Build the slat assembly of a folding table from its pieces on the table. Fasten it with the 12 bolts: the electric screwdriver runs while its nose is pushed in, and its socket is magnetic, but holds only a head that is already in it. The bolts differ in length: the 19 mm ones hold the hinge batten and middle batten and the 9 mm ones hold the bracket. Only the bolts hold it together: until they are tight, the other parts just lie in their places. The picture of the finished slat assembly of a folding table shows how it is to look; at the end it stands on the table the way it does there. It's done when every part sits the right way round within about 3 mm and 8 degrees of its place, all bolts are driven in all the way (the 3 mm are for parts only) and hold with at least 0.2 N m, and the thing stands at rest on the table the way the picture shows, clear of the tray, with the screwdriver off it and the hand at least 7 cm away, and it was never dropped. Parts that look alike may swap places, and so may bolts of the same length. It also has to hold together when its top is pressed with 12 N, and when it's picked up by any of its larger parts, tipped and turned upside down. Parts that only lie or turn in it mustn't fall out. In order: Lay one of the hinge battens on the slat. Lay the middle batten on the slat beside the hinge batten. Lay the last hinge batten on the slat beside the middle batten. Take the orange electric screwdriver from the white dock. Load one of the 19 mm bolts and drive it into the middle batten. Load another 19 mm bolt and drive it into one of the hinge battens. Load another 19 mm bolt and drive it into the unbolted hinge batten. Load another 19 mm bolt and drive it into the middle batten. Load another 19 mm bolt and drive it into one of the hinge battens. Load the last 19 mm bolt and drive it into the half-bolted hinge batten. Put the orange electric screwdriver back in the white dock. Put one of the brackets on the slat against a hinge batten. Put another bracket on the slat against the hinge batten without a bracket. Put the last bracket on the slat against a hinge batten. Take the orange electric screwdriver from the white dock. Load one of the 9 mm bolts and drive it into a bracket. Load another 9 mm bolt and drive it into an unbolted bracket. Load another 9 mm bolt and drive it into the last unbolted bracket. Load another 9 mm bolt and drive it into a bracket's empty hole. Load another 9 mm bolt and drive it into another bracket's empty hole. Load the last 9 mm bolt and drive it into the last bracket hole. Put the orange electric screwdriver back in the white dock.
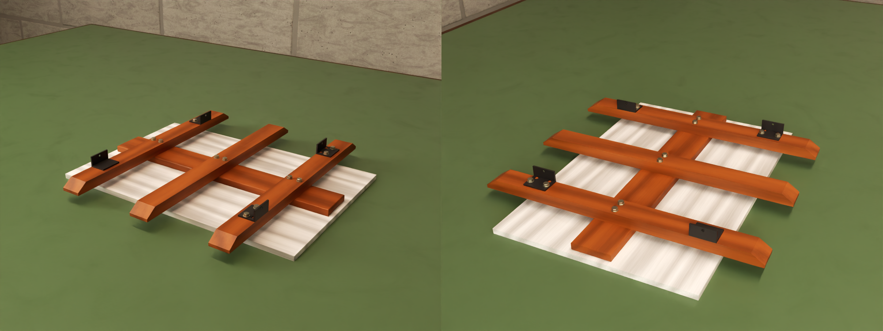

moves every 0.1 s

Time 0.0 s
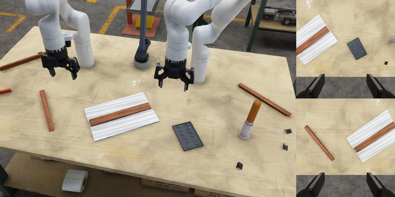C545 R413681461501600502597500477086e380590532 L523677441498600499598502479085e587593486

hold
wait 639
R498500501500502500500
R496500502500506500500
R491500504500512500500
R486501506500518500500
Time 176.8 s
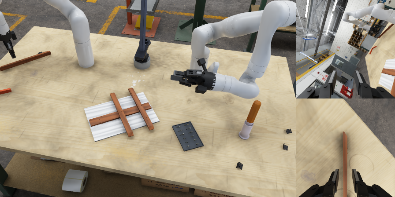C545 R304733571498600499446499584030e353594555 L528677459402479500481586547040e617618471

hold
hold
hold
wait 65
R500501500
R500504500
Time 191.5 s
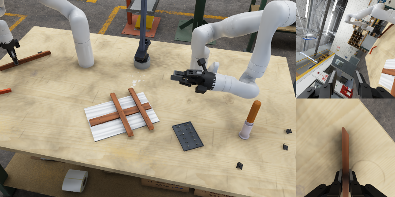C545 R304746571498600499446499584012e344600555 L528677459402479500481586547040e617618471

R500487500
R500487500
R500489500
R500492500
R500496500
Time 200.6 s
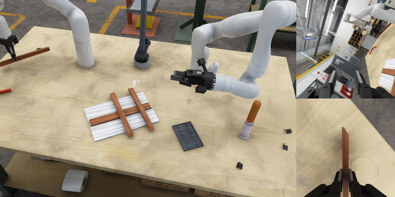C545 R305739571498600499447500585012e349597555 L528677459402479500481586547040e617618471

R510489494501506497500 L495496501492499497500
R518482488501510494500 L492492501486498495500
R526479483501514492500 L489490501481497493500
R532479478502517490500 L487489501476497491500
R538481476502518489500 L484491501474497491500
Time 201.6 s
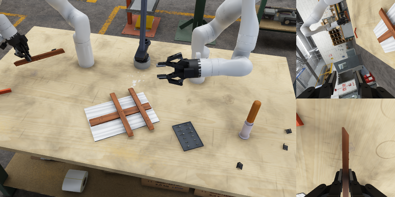C545 R337724550527596501499499600012e368591540 L512672461400507501506595470040e599594490

R543492472506517489500e515501482 L478501502474502490500
R544493472507517489500 L479503501474503490500
R543494472507516489500 L479504501474504489500
R542495473508516490500 L480504501475505489500
R542496473508516490500 L480503501475506490500
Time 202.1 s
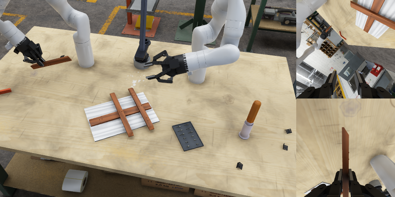C545 R362720533546589502532481593012e376592531 L499675461404527501517564425040e588586500

R542496473509515489500 L480504501475507490500
R542495473509515489500 L479506501475508489500
R543495473510515489500 L479506501476509489500e487493516
R543496472510515489500 L480506501476510489500
R543496471511514489500 L480506501476511489500
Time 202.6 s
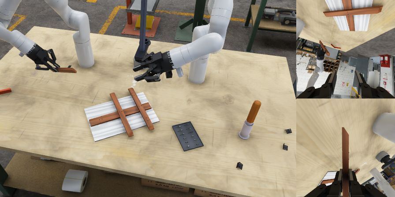C545 R385718518563578502550457575012e383595522 L488678461411545501509520403040e580582508

R542496471511514490500 L479506502477512490500
R542497472512513490500e515511478 L480507501477512489500
R542498473512513489500 L480508502478513489500
R542497472512513489500 L481507501479514489500
R541497472513512490500 L481508501479514489500
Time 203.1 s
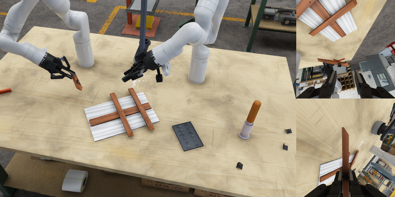C545 R408716503577564503555432549012e390601511 L478682461421561500484479403040e573580511

R542497472514511490500 L480508502479515490500
R542497472514511489500 L481509502480516490500
R542498473514511489500 L482510501481517489500
R541499473514510490500 L482510501481518489500
R538499475513509491500e516517482 L482510501482518489500
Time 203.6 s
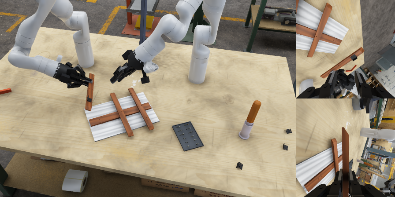C545 R428716490587550503548415520012e399608501 L468686461432574499452455424040e566581508

R533498478512507491500 L482510500483519489500
R523499484508506493500 L482511500483520489500
R514500490504504496500 L483512500484520489500
R506500495502502498500 L483513501485520489500
L484514500486521489500
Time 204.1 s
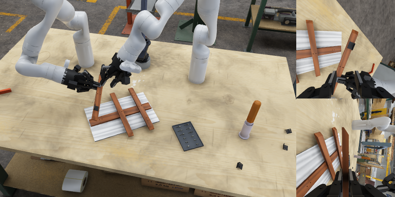C545 R440715483591541502541409503012e404614495 L458691460447585497421450464040e554584503

L486517501488521489500
L487517500489518490500
L488517500492514493500
L490516500494509495500
L494513499497504497500
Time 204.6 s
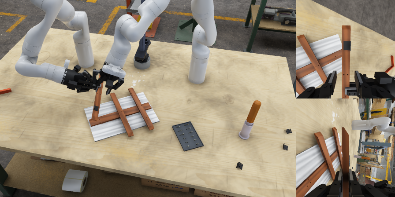C545 R440715483591540502540409503012e404614495 L450700460461592496408461499040e542588498

L495507501
hold
hold
L500500501
hold
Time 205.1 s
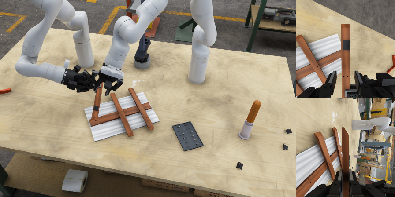C545 R440715483591540502540409503012e404614495 L449702460461592496408461499040e540589498

hold
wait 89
L499503500
L497506499
L495512500
L493514499500500501500
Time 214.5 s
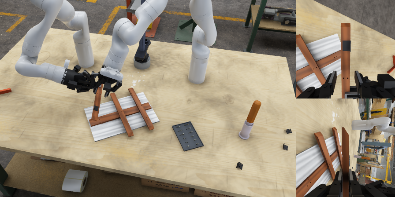C545 R440715483591540502540409503012e404614495 L448704460461592496408461499040e538590497

L494516500
L494514500
L495511500
L497509500
L498504500
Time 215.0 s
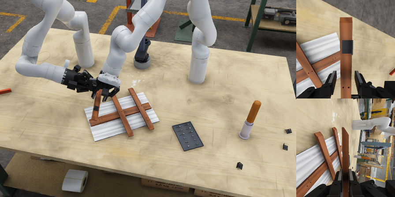C545 R440715483591540502540409503012e404614495 L445711460460592496408460499040e535593493

L498502501
hold
hold
L500500499500500500460
hold
hold
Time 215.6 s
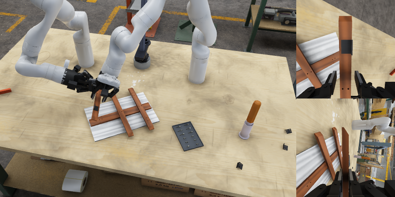C545 R440715483591540502540409503012e404614495 L445712460460592496408460499039e534594493

hold
hold
hold
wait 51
R500500500500500500518
hold
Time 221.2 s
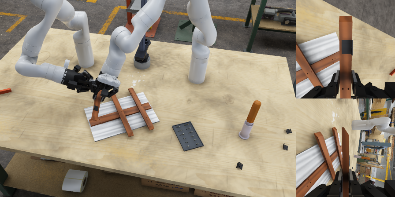C545 R440715483591540502540409503012e404614495 L445712460460592496408460499024e534594493

hold
hold
hold
R498499500
R494497500
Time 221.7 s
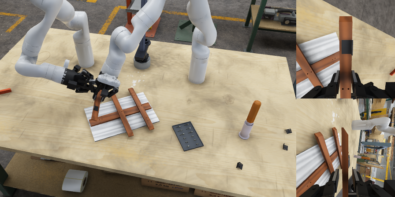C545 R439715483591540502540409503030e404614495 L445712460460592496408460499024e534594493

R486493500
R479491500
R473489500
R471487501
R477489500 L501499500
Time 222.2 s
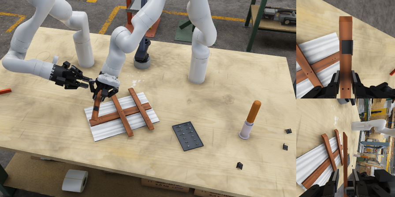C545 R426709483591541502541409503030e397612498 L445712460460592496408460499024e534594493

R485493500500500500500 L502498500501499499500
R493497500 L503502497502496496500
L502509494503493492500
R500500500 L502522492505489486500
L501531490506485483500
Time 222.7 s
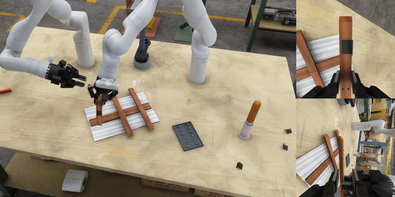C545 R423708483591541502541409503030e395611499 L446717457475597497405475484024e526597494

L500537490505484481500
L500539490505485482500
L499537494503488485500
L500534495502491489500
L499527498501495495500
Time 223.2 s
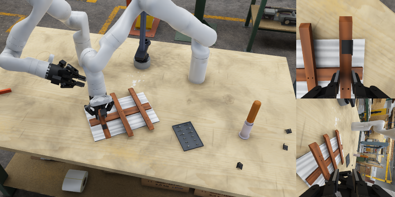C545 R423708483591541502541409503030e394611499 L446736453501600501407501462024e503615491

L500521499
L500512499500500500500
L500506500
hold
hold
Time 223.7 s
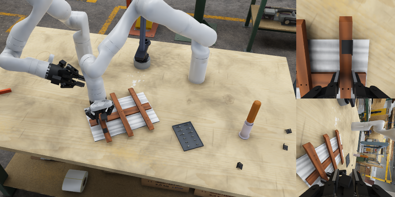C545 R423708483591541502541409503030e394611499 L446741453502600501408502461024e500619489

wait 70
L500501500
L499502500
L500503501
L500504501
L500504500
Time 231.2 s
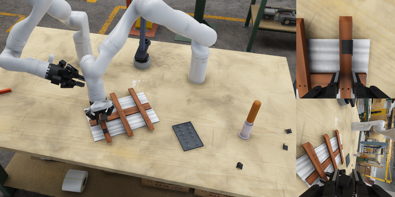C545 R423708483591541502541409503030e394611499 L446742453501600501408502461024e500619489

L500504500
L500503500
L500503500
L500503500
hold
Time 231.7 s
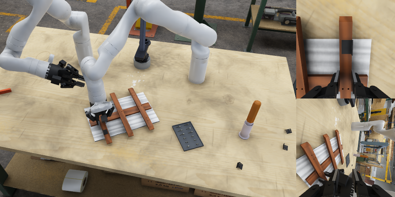C545 R423708483591541502541409503030e394611499 L446744453501600501408502461024e499620489

L500502501
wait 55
L500502501500500500514
L500502501500500500513
hold
hold
hold
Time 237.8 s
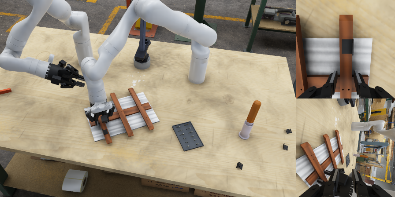C545 R423708483591541502541409503030e394611499 L446745453501600501408502461037e499620489

L500498499
L500496500
L500490500
L500484500500501500500e506493500
L504476499500503498500
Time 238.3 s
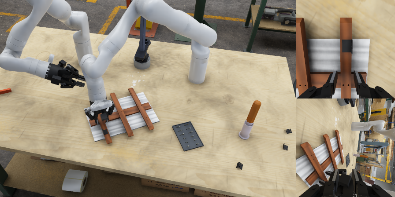C545 R423708483591541502541409503030e394611499 L446741453501600501407502462037e501618489

L511470499500506496500
L520466498500511493500
L531467497499517490500
L542473498500520487500
L548477498501521486500
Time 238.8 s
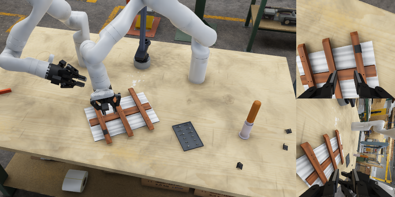C545 R423708483591541502541409503030e394611499 L458724452515599498402515485037e506610493

L552481497502522485500
L554484497502522485500
L555488498504522484500
L555490498505521484513
L556492498506520484500
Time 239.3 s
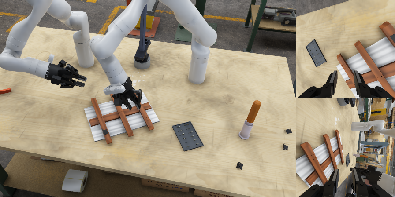C545 R423708483591541502541409503030e394611499 L486716451539592492412540525037e514604495

L555493498506520484500
L556493497508520484500
L556494497509519483500
L556494496509518483500
L554495497510518483500
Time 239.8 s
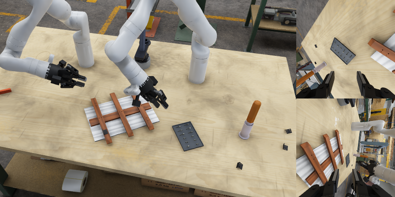C545 R423708483591541502541409503030e394611499 L512713449559580487438555557050e519600495

L556495496511517483500e509499492
L555496497512516483500
L555496497513515483500
L555497497514515483500
L556499496515514483500
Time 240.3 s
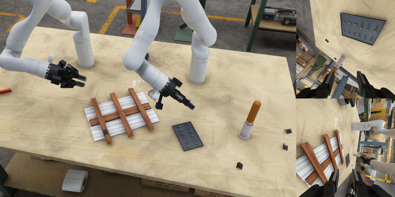C545 R423708483591541502541409503030e394611499 L545711447578560482481550584050e524600490

L556499496515513483500
L556500496515512482500
L555501495515511482500
L554502495516510482500
L553502494516508483500
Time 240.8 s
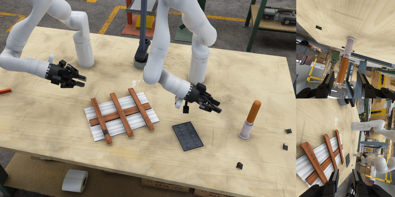C545 R423708483591541502541409503030e394611499 L572712445589541478511527596050e524606481

L547504494515507485500
L540505495512505488500
L528504496507504493500
L517503498503502497500
L506503498
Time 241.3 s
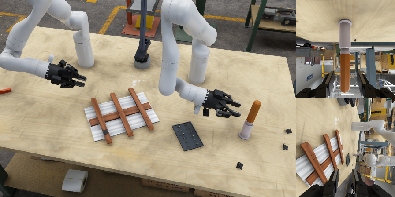C545 R423708483591541502541409503030e394611499 L593714443594526476524502597050e525614471

hold
L501500500
hold
hold
hold
hold
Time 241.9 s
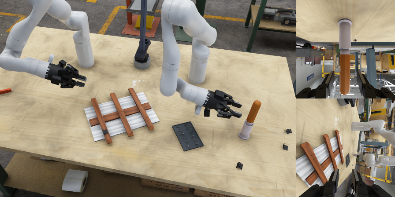C545 R423708483591541502541409503030e394611499 L594715443594526476524502597050e526615470

L499500500500500499500
hold
L500500500500500500500
hold
hold
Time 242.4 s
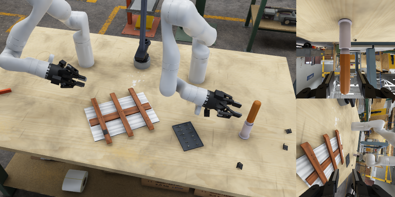C545 R423708483591541502541409503030e394611499 L594715443594525476524502597050e525615470

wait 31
L500500500500501500500
L503501500500503500500
L506501500500507500500
L511501499500512500500
L514502499500516501500
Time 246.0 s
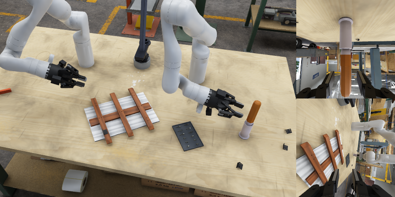C545 R423708483591541502541409503030e394611499 L597715443591525467533502594050e525615471

L515504500500516501500
L515504500500515501500e507509487
L515505498500512501500e518511480
L515505495501509501500
L513505494500506500500
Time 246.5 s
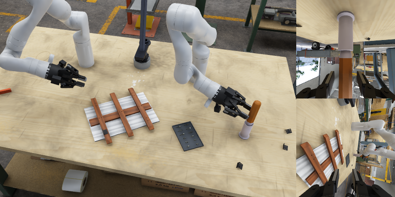C545 R423708483591541502541409503030e394611499 L605717442580527447554502584050e530618464

L510503495500503500500
L506502497
L503501498
L501501498
hold
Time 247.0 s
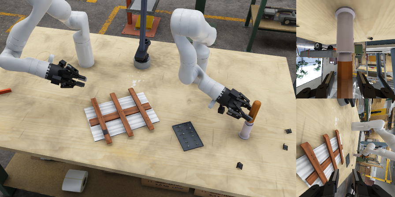C545 R424708483591541502541409503030e394611499 L608718440579527445557502582050e533621461

L500500500
L500500500500500500460
L500500500500500500460
L500500500500500500460
L500500500500500500460
L500500501500500500469
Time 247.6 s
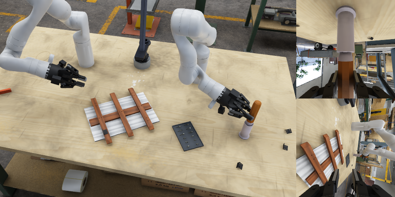C545 R423708483591541502541409503030e394611499 L608718440579527445557502582030e533621461

hold
hold
hold
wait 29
R501499500499500500500
R501497498496498500500 L500498501
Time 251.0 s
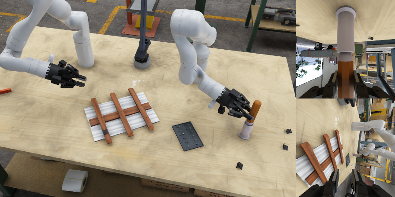C545 R424708483591541502541409504030e394611499 L608718440579526445557503582030e533621461

R502492496492496501500 L500494501
R503486495487494502500 L500487501
R504481493483492502500e508485514 L500478500
R505479491479490502500 L500471499
R506478490477489502500 L500465499
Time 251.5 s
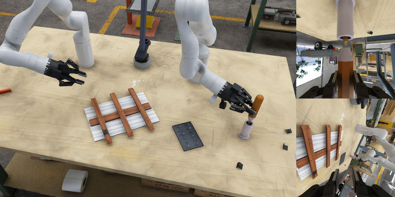C545 R426699479590544502540416537030e397605505 L608708440579527445557502582030e537610469

R507477489477489502500 L500463500
R507479487477489503521 L498463500
R508480487477489503500 L494464500502502499500
R508482487479489502500 L490466499504504499500
R507484488482491502500 L484472499506507499500
